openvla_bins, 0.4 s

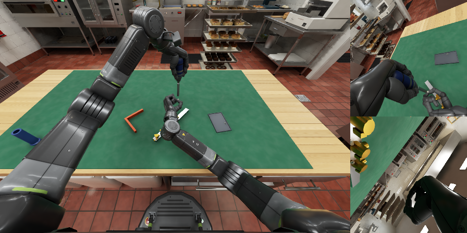R 23 -95 639, 64 -57 52, -77 -49 42, 0, tips 18 40 105, 19 53 107, 7 45 65, -10 42 58, -22 41 53. L 17 -188 521, 3 66 75, -75 51 -42, 23, tips 23 -26 124, 24 -64 125, 6 -64 124, -10 -43 56, -22 -42 50. Base. Head 0 46. Camera 588, 0 -65 -76

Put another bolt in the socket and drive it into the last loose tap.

128 128 128 128 128 128 0 128 128 128 128 128 128 128 128 128 128 128 128 128 128 128 130 128 128 129 117 115 22 128 128 128 128 128 128 128 128 128 128 128 128 128 128 128 128 128 128 128 128
